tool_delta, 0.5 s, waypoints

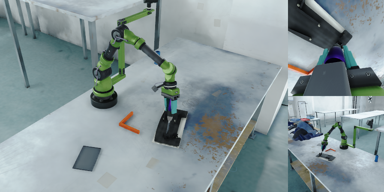R 165 855 1127, 8 96 -28, 54 -28 -79, 42. Camera 1005, 2 56 83, 100 -3 0

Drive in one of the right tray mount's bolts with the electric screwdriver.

R498512480502503500490
